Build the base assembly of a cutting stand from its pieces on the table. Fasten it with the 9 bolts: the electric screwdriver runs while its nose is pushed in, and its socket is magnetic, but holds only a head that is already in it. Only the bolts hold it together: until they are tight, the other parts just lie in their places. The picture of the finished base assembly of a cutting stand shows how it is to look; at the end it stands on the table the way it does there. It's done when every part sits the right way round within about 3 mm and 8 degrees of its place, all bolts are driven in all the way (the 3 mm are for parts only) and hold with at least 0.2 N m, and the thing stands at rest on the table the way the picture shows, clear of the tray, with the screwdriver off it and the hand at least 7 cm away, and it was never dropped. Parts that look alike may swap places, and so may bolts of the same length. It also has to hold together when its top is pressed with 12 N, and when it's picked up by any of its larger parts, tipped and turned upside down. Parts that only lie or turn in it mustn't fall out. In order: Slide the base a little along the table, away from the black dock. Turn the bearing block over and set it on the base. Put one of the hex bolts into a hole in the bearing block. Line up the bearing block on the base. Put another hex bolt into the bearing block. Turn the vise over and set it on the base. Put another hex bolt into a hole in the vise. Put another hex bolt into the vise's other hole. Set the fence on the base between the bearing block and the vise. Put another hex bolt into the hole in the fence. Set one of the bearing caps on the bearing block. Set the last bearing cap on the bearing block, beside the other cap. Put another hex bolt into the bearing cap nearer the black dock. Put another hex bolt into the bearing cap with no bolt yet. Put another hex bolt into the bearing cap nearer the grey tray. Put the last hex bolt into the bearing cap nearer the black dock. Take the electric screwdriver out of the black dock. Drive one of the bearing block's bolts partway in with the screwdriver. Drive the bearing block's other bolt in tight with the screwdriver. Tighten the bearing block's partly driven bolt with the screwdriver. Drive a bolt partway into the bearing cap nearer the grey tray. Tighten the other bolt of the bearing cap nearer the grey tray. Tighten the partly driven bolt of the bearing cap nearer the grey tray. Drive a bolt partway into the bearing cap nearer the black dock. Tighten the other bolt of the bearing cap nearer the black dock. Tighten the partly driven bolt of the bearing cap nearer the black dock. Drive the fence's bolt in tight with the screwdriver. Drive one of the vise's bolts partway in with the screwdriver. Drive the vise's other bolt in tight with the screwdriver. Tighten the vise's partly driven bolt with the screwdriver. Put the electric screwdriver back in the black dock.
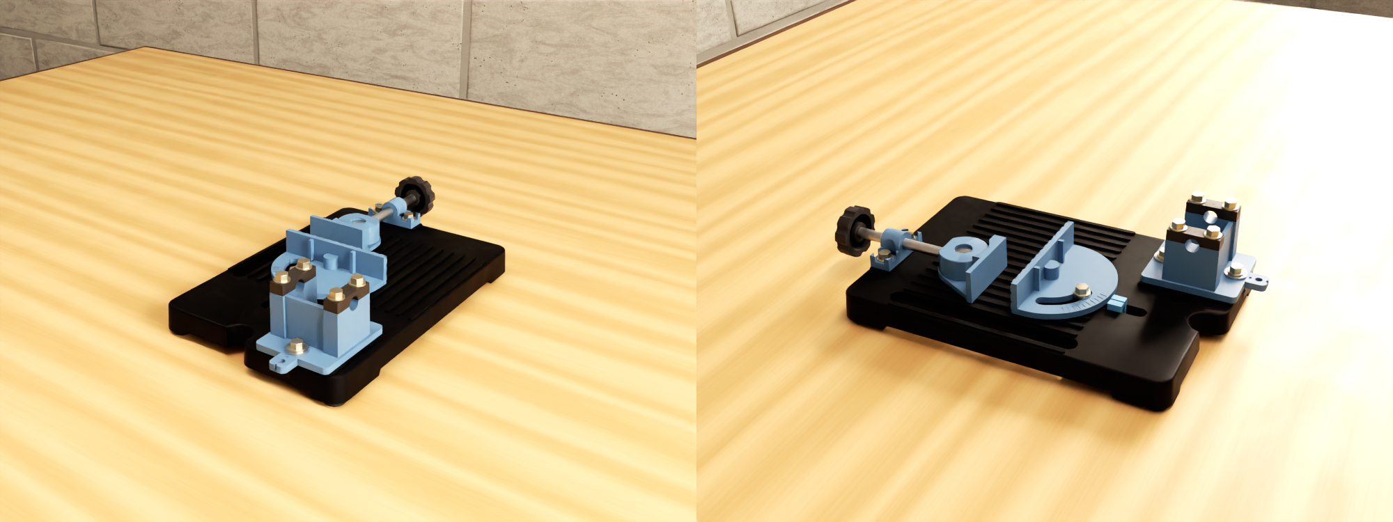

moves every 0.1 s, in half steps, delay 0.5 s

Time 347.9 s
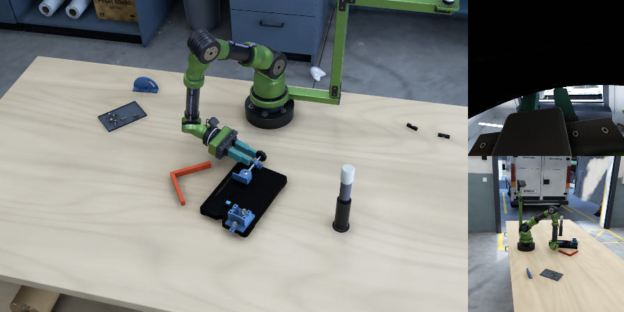C544 R499808565583519448553500585022e468722591

hold
hold
hold
hold
hold
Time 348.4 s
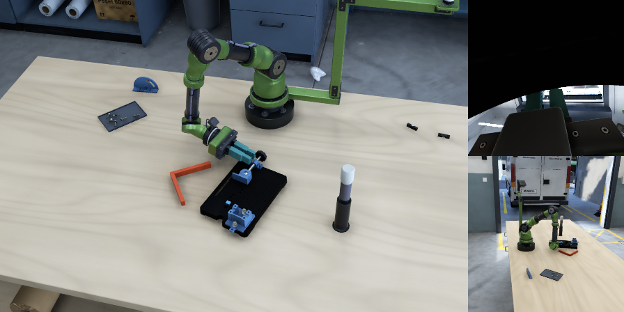C544 R499808565583519448553500585015e468722591

hold
hold
hold
hold
hold
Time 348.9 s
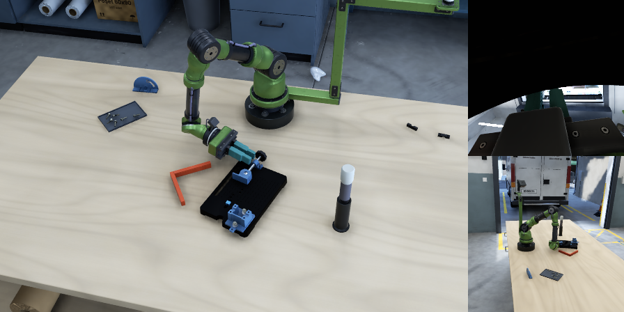C544 R499808565583519448553500585015e468722591

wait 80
R498496501
R491490506
R481484512500500500508
R468484517
R454490519499498507500
R441498515497494519500
R432504512497490529500
R417508514495484536500
R407510516495482541500e503492507
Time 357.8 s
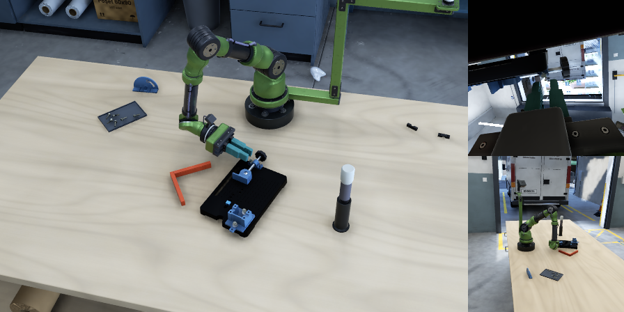C544 R496806567583519448553500585015e468720593

R401510521494480543500
R400510525495476541500
R397512528497474540500
R399514532497472540500
R400512540498470538500
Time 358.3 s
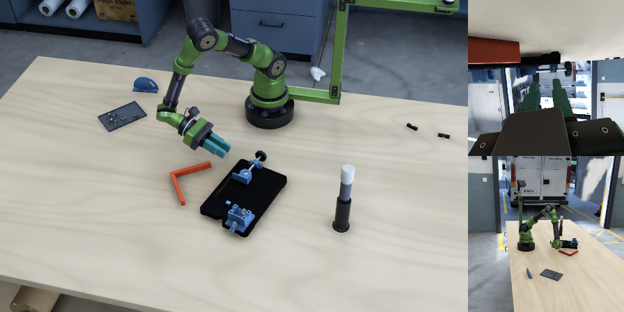C544 R474806572580541456541516590023e467716599

R402512546499470535500
R404510551500470532500
R409508558502468532500
R413508563503466529500
R416508569504466526500
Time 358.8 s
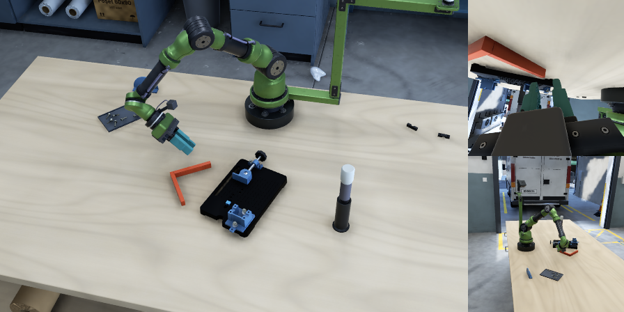C544 R446809581569568473508530595023e463718602

R420508573505468524500
R422508574507468523500e482520509
R423508576508468520500
R426504577509468518500
R428504579509468518500
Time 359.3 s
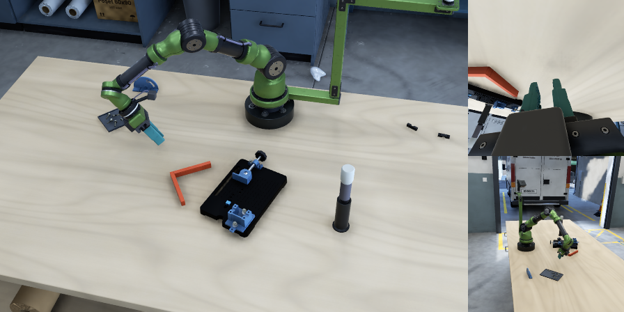C544 R421811597552585493470525592023e457723606

R434504572509470516500
R441502563509474511500
R451502550508478510500
R464502538507484508500e490518497
R477502524504490505500
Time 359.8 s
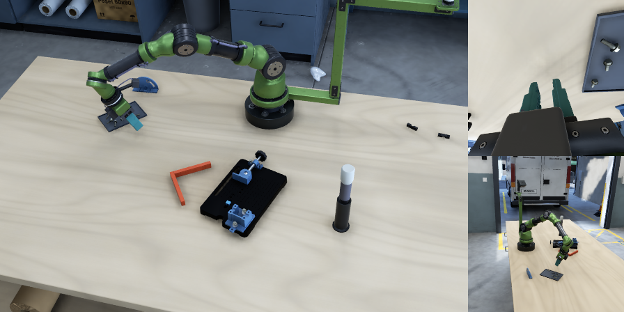C544 R401813616536592512443512581023e452728609

R489500509
hold
hold
hold
hold
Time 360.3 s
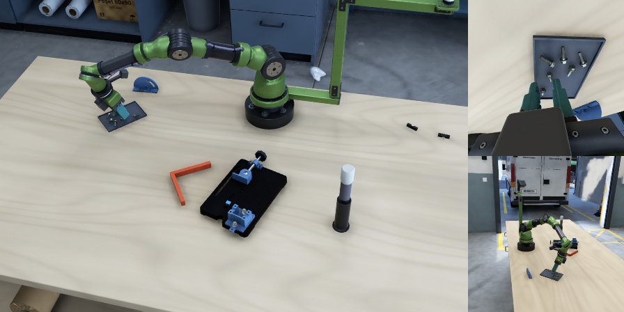C544 R388813631524594525427501568023e448734613

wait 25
R501506502500498500494
R503516503
R504520505501498502500
R504518505
R503514503500500500500
R501512504
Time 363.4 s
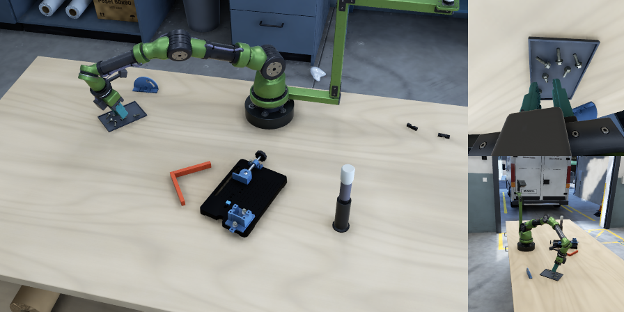C544 R387814632523594525426500567023e447734613

R501510504
hold
hold
R500500500500500500483
hold
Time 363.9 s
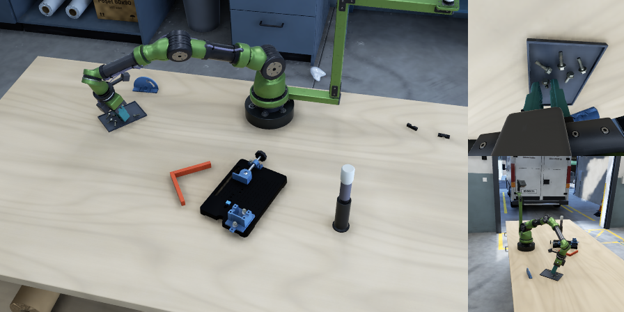C544 R388818633523594525426500567017e447735613

hold
hold
hold
hold
hold
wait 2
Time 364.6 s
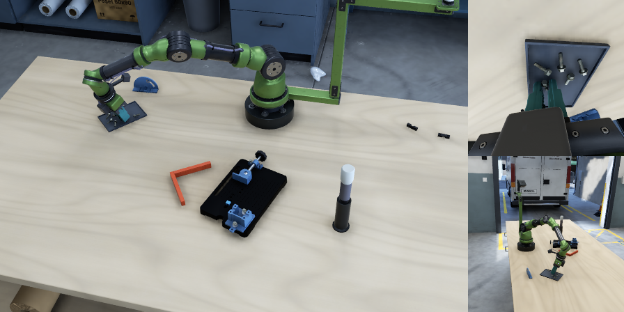C544 R388819633522594525426500567011e447735613

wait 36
R500498500
R501486497
R504472494500504500500
R516472481500516504500
R531480466499530507500e527466476
R546490449497544508500
R555500439495554509500
R560504435495558509500
R562502434496560506500
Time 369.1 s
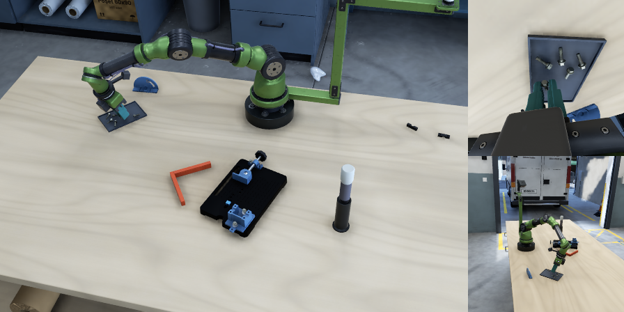C544 R390814631522594524429499571011e449732612

R562502434494562502500
R562502434496562500500
R562502434496562500500
R563502432495562498500
R563502432496560495500e544482471
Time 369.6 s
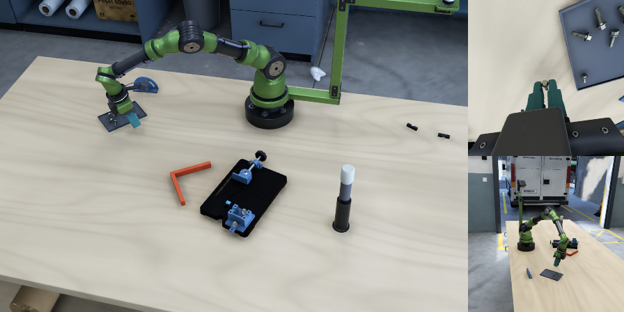C544 R405814615523597509472498596011e460721604

R561504432497560493500
R558504436496558491500
R555502439496554489500
R548500448496546491500
R539502458497538493500
